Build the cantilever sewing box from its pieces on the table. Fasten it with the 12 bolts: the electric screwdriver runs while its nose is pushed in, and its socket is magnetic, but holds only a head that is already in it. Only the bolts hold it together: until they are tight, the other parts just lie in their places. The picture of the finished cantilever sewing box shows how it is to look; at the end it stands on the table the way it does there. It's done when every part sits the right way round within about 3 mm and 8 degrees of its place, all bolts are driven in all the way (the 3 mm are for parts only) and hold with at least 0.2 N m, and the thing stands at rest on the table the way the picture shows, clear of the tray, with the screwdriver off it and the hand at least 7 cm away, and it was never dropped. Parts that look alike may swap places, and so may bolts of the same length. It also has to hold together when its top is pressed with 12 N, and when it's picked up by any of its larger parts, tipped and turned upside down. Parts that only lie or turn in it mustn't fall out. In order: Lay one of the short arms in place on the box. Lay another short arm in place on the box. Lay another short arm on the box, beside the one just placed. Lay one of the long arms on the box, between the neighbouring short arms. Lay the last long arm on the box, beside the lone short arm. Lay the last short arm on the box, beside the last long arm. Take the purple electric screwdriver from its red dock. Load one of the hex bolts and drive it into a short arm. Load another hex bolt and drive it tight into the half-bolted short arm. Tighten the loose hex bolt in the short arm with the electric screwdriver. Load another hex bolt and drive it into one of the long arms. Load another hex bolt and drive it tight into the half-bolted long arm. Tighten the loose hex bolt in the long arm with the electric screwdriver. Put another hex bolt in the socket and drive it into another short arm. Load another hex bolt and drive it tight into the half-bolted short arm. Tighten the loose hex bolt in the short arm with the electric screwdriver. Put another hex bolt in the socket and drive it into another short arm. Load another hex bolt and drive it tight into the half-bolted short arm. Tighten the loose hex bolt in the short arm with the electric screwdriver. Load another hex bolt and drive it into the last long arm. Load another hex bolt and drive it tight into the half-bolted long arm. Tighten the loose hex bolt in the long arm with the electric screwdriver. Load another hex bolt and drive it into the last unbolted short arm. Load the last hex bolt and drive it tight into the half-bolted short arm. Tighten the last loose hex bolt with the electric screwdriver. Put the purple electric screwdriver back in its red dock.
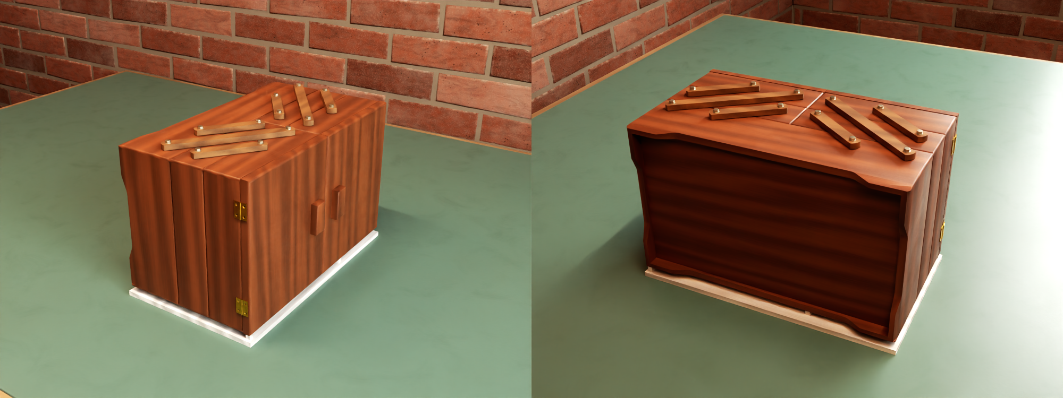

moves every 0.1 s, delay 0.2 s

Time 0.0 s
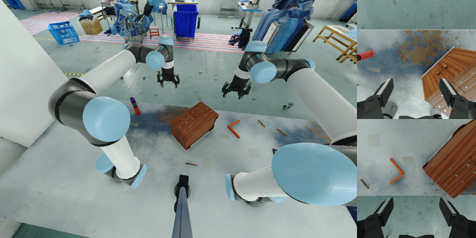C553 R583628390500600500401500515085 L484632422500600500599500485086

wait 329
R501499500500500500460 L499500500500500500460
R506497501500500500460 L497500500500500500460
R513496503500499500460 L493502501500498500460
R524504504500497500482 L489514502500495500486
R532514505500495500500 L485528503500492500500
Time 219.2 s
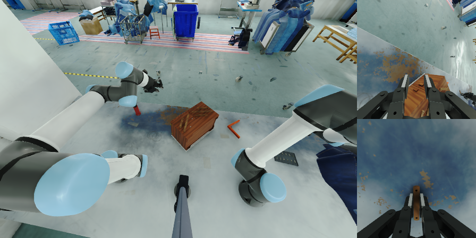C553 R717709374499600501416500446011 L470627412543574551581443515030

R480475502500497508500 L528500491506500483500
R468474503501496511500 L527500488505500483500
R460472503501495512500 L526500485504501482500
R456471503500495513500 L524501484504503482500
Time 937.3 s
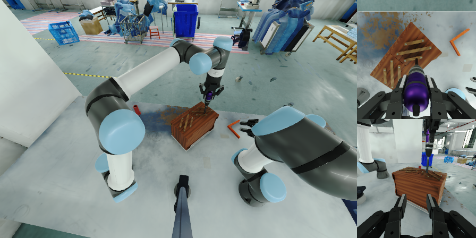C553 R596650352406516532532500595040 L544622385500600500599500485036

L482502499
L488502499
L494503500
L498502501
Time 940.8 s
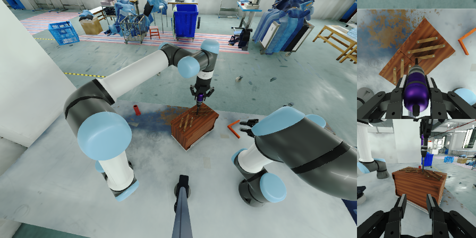C553 R596650352406516532532500595040 L532624384500600500599500485036

hold
hold
hold
hold
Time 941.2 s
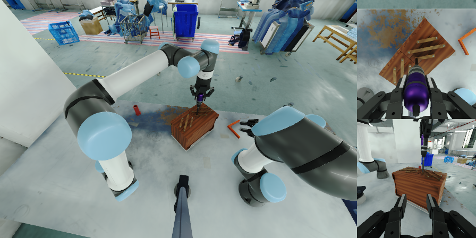C553 R596650352406516532532500595040 L532624384500600500599500485036

hold
hold
L500500500
L500501500
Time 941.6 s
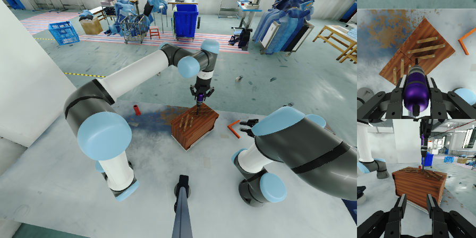C553 R596650352406516532532500595040 L532624384500600500599500485036

L500502500
L500502500
L500503500
L499505500
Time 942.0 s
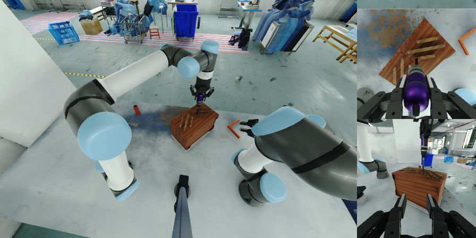C553 R596650352406516532532500595040 L532625384500600500599500485036

L499505500
L499505500
L500505500
L500505500
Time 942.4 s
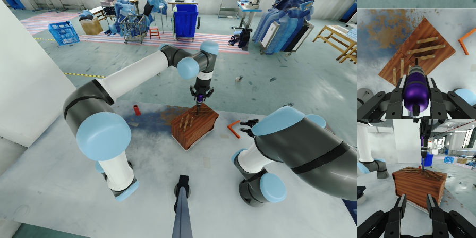C553 R596650352406516532532500595040 L532625384500600500599500485036

L500505500
hold
hold
hold
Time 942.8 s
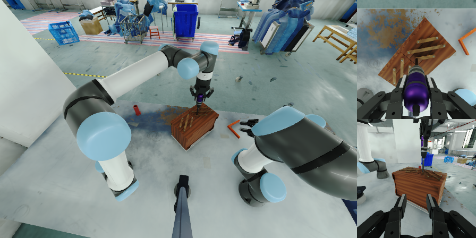C553 R596650352406516532532500595040 L532626384500600500599500485036

L500505500
hold
L500505500
L499505500
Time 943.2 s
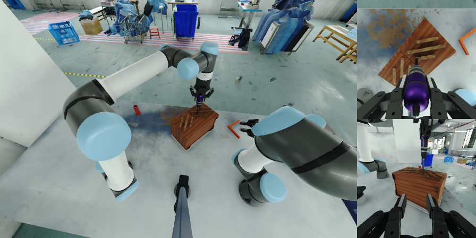C553 R596650352406516532532500595040 L532626384500600500599500485036

hold
L499505500
L500505500
hold
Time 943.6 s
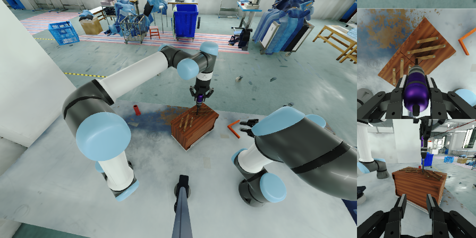C553 R596650352406516532532500595040 L532626384500600500599500485036

hold
L500505500
hold
L500505500
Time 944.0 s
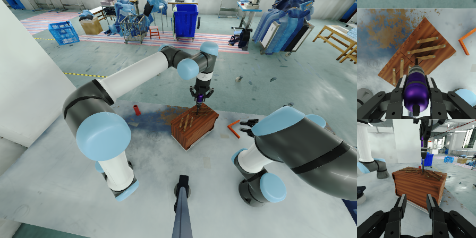C553 R596650352406516532532500595040 L532626384500600500599500485036

hold
L500505500
hold
hold
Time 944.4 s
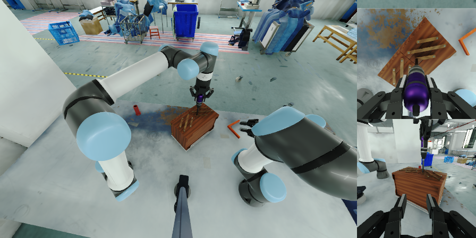C553 R596650352406516532532500595040 L532626384500600500599500485036

hold
hold
hold
hold
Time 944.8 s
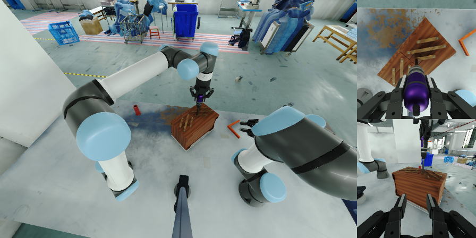C553 R596650352406516532532500595040 L532626384500600500599500486036

L500504500
L500501500
L500499500
L500499500
L500500500
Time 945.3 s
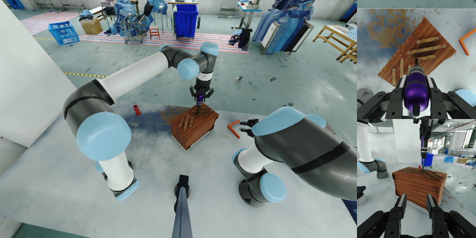C553 R596650352406516532532500595040 L532626384500600500599500485036

hold
hold
hold
hold
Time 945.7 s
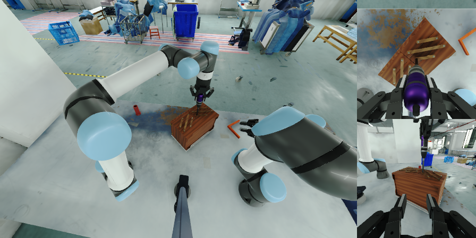C553 R596650352406516532532500595040 L532625384500600500599500485036

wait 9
L500499500
L500496500
L500494500
hold
hold
hold
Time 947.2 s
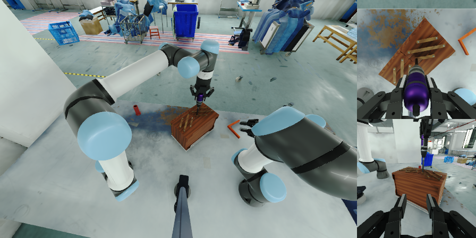C553 R596650352406516532532500595040 L532624384500600500599500485036

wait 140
L498495500
L495487501
L488479504
L476477509
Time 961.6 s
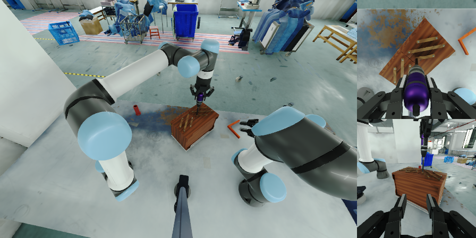C553 R596650352406516532532500595040 L532624384500600500599500485036

L465477513
L458479515
L454484517
L451491518
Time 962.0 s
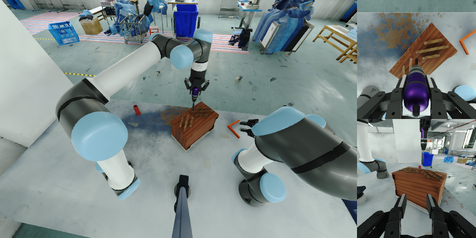C553 R596650352406516532532500595040 L522614388500600500599500485036

L449497518
L450503517
L452507516
L454510516501500501500
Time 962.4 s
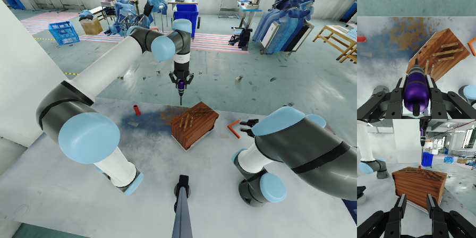C553 R596650352406516532532500595040 L501610395501600499599499485036

L455511516
L453513517
L453513518
L453514517
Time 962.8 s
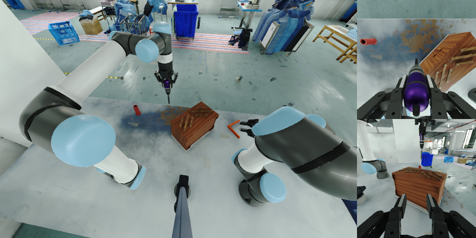C553 R596650352406516532532500595040 L481615403500600500599499485036

L456515516
L456516516
L456516516
L456516516501500500500
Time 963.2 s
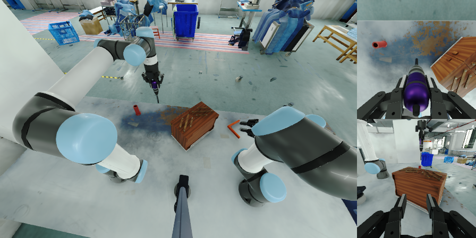C553 R596650352406516532532500595040 L460621410501600500599499485036

L456517516
L457517516
L456517516
L453518516
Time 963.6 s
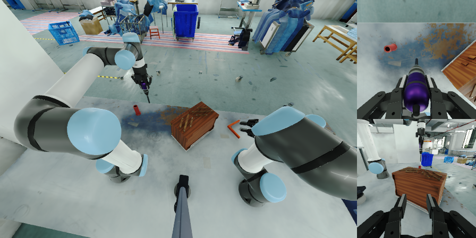C553 R596650352406516532532500595040 L441629417501600500599499485036

L452520516
L454521516
L460524515
L471531511
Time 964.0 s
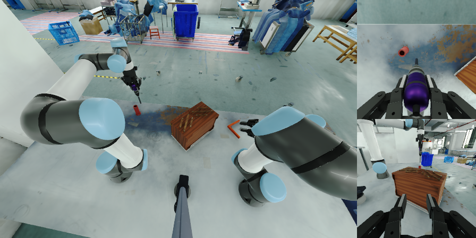C553 R596650352406516532532500595040 L421637424501600500599499485036

L482538507
L493541503
L500538500
L501534501
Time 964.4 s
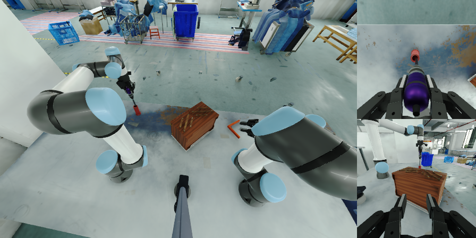C553 R596650352406516532532500595040 L407651429501600500599499485036

L500528501
L499522500
L499515500
L500509500
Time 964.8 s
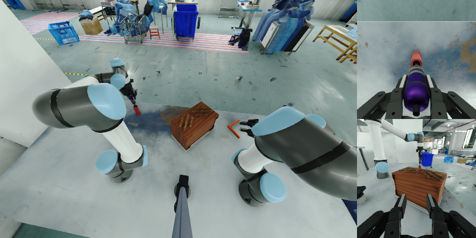C553 R596650352406516532532500595040 L407666429501600500599499485036

L500504500
hold
hold
hold
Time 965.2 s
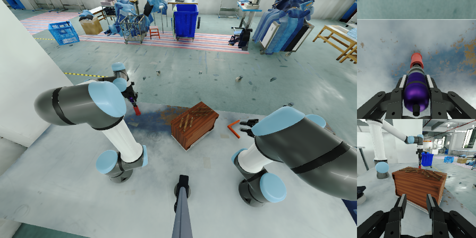C553 R596650352406516532532500595040 L406671429501600501599499485036

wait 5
L500501500
L500503500
L500504500
L500504500
L500505500
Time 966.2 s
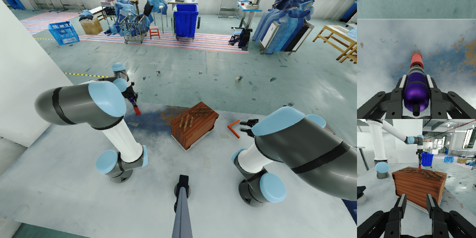C553 R596650352406516532532500595040 L406672429501600501599499485036

L500505500
L500504500
L500504500
hold
